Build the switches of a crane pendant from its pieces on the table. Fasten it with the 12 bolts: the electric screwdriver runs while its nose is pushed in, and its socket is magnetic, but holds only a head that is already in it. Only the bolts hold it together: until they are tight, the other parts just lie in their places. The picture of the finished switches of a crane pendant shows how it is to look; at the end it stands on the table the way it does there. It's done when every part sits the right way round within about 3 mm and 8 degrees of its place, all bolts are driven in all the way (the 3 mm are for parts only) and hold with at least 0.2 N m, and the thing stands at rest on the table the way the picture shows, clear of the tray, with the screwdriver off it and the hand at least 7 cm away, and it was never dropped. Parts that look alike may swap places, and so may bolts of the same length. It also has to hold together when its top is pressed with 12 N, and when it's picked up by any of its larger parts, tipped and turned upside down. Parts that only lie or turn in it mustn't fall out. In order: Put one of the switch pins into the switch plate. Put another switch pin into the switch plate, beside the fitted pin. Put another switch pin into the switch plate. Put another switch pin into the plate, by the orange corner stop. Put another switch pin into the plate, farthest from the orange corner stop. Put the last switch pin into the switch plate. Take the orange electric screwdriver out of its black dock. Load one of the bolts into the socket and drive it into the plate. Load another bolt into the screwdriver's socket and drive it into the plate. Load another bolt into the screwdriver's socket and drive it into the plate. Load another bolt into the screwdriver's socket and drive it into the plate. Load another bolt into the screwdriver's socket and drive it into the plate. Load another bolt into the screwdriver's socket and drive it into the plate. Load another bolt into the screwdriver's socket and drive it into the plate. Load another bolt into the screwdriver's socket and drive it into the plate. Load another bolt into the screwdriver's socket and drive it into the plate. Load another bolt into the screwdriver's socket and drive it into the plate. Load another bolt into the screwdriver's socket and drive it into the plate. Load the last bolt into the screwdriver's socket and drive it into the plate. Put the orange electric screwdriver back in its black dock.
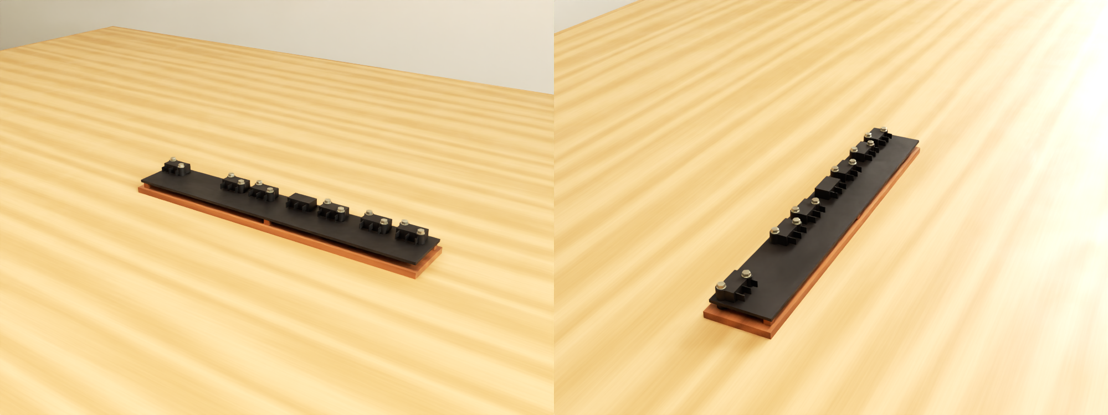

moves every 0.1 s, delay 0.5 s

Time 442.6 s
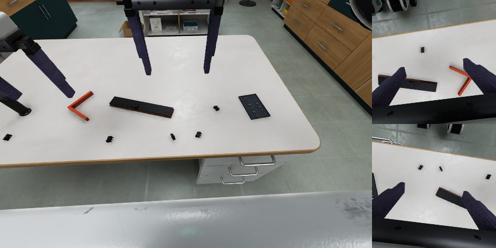C557 R497555321500600500400500496128e566511300 L409569315500600501400500496128e376502247

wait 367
R500501500500499500500
R499502500500498500500
R499503501501496501500
R498505501502494501500
R497508501502492501500
R497510501502489502500e504502500
R497511501502487502500
R496512501503485502500
R494514501504483502500e506505502
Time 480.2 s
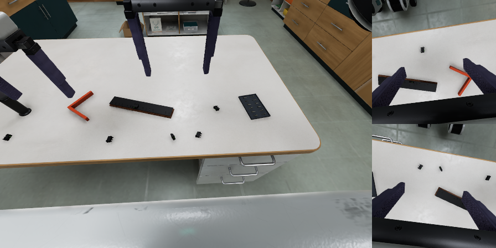C557 R497556321499600500400499493128e566512300 L409569315500600501400500496128e376502247

R494516500504481502500
R494518498504479503500e508506501
R493519498505477503500
R491518497506475503500e509507500
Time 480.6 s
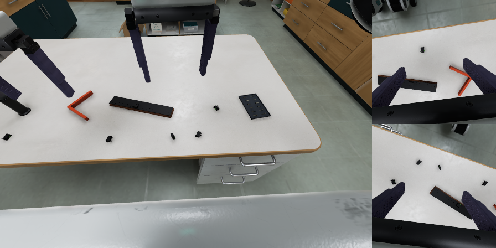C556 R494558326496600503403497476128e566511305 L407567319500600501400500495128e375500250

R489519497506473504500
R487519499508472505500e510510501
R482518501510471507500
R477515504513470508500e509513501
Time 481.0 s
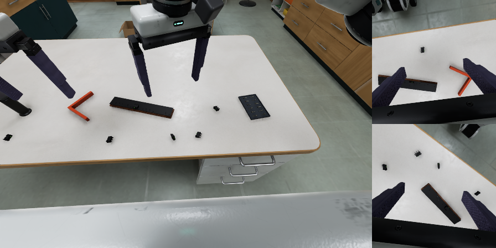C557 R493568321491599508414496450128e571516301 L409570315500600500400500496128e376502247

R472512510516470510500
R467506515520470512500e507515500
R463500519524469513500
R460494520528469513500
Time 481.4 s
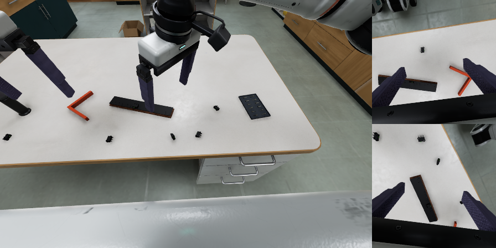C557 R488576320481597513441499419128e575520301 L409569315500600501400500496128e376502247

R460488518531469513500
R461484513535468512500
R464480507539469512500
R467476500542469512500e507524497
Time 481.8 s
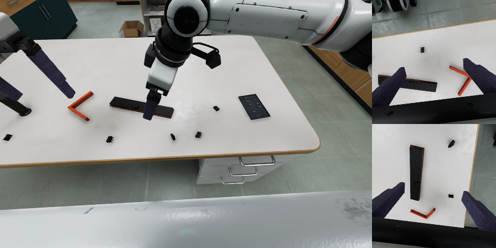C557 R476582324460589522483516403128e578527302 L409569315500600501400500496128e376502247

R470472492545470512500
R473467486547473514500e504525497
R477463481547475515500
R482457481546479516500
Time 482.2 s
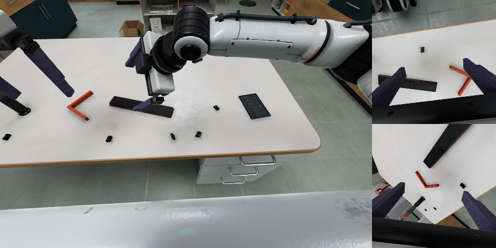C556 R459576336435569531518553417128e578533307 L407567319500600501400500495128e375500250

R488454481545482518500
R493459479543484518500
R499466476541485517500
R504475470539484516500
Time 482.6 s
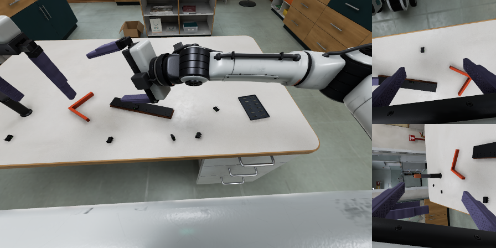C557 R445566329409530528528596490128e581545301 L409571315500600500400500496128e376503247

R508484465536483515500
R511491461530482514500
R515495458524480511500e489509498
R519499457519478508500
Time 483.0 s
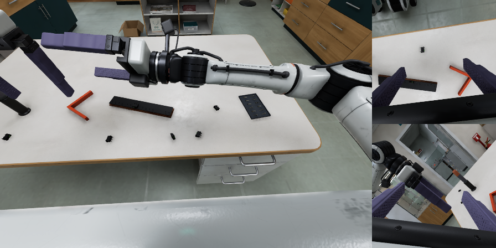C556 R438546326401496510502585553128e578550305 L407567319500600501400500495128e375500251

R522505457516477505500e487505500
R524513459517476502500e486506500
R524529460524477500500e485500502
R521547464533479499500e485493504
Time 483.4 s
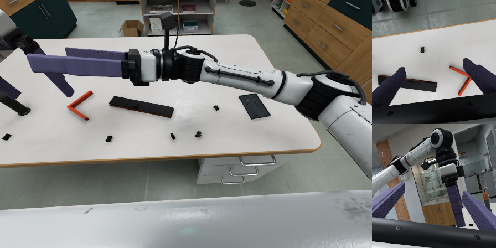C556 R440536312406477477469539587128e574556304 L407567319500600501400500495128e375500250

R517558475538482500500
R515562487540483500500e486486505
R515561499539484500500
R516558508537484500500
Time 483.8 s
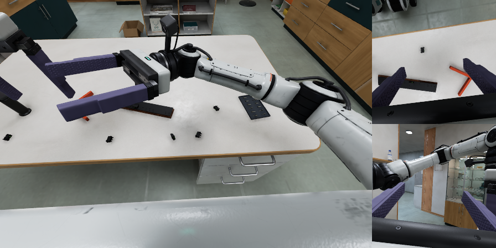C557 R450540289422479442439509579128e571561299 L409569315500600500400500496128e376502247

R518553515535483499500e490486503
R520546521532482498500
R521540526529482497500e491487503
R521533529527483496500
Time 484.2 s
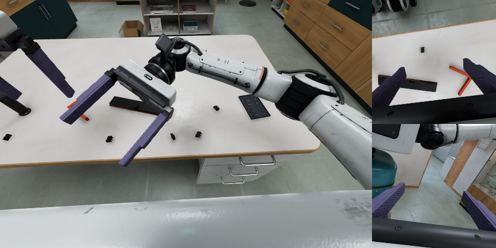C557 R459564276445522419417471548128e565557300 L409569315500600501400500496128e376502247

R521527531525484495500e492489501
R520521532522485495500
R519517531519486494500e493491501
R517512530517487494500
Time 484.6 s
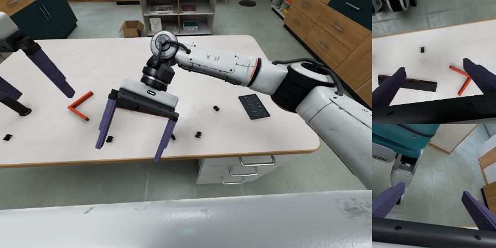C557 R467588281466563431410457505128e561551302 L409569315500600501400500496128e376502247

R515507527515488494500e494493500
R514504524513490494500
R512504521511492495500
R511502519509493495500e497497500
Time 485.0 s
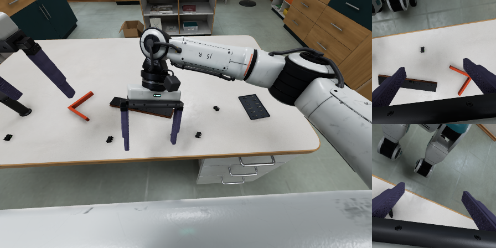C557 R477601294486587453411468468128e558547303 L409569315500600501400500496128e376502247

R508500515507494496500
R506500511506495497500
R504499508504497498500
R502500504502499499500
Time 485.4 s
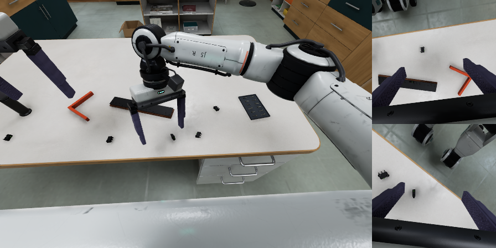C557 R484605306501596473417486446128e555543303 L409569315500600501400500496128e376502247

hold
R500500500
hold
hold
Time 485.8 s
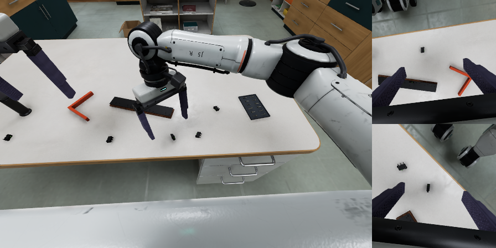C557 R488605313509598485422498438128e554541303 L409570315500600500400500496128e376502247

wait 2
R500501500500500500460
R500505500500500500460
R500511500500500500460
R500520500
R500525500500500500460
R500525500500500500460
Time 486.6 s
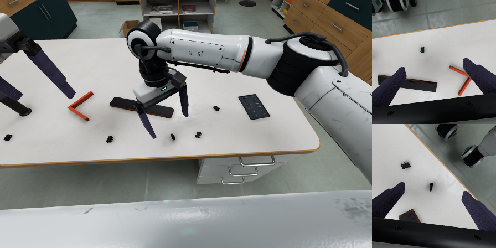C557 R488605314510599487422500437128e554541303 L409570315500600501400500496128e376502247

R500522500500500500460
R499518500500500500467
R500514500
R500509500
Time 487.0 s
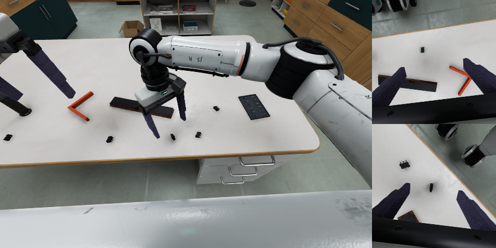C557 R488610314510599487422500437094e554543303 L409570315500600501400500496128e376502247

R500504500
hold
hold
R500500500
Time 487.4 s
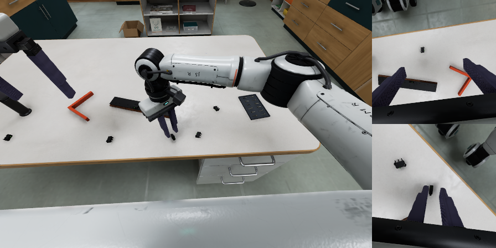C557 R488620314511598486422500437022e553548302 L409570315500600501400500496128e376502247

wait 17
R500501500
R500502502
R500504505
R499506506500499500500
R499508506
R500510504
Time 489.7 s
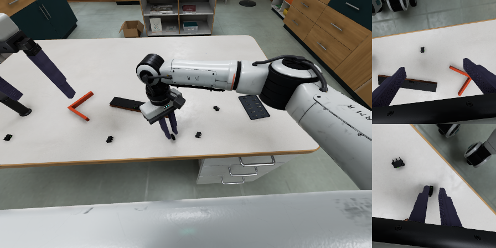C557 R488623314511598486422500437022e553549302 L409570315500600501400500496128e376502247

R500510501
R500507499
R501504499
hold
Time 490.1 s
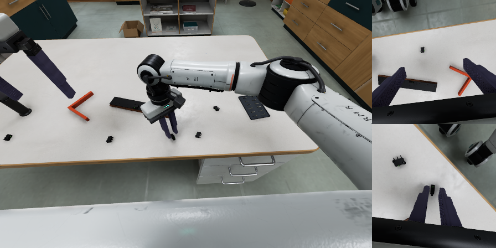C557 R488624316511598486422500437022e552550301 L409570315500600501400500496128e376502247

hold
R500500500500500500478
hold
hold
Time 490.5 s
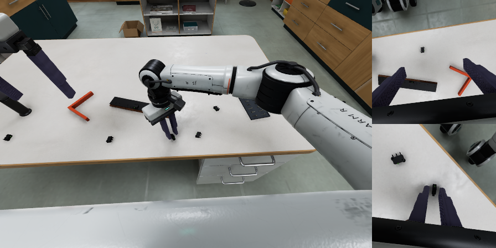C557 R488628317511598486423500436022e551552301 L409570315500600501400500496128e376502247

hold
hold
hold
hold
hold
